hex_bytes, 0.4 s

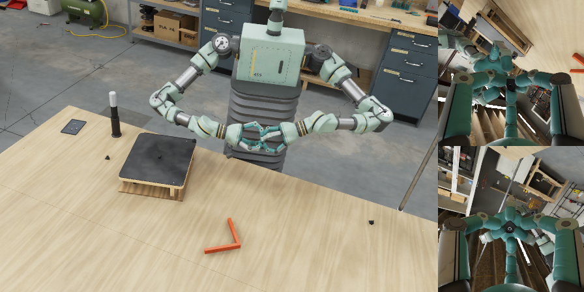R 247 933 1247, 98 9 -16, 17 -9 98, 34, tips 0 -25 132, 21 13 133, -21 13 133. L 241 936 1244, -90 44 -4, 42 83 -37, 15, tips 0 16 131, 14 -7 131, -13 -7 131. Base. Camera 1162, 5 61 79, 100 -8 0

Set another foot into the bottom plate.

800800800800800800CE080084E8007C47DA8018347D8801800800800800800800FF6800800800800800800800800800800800800
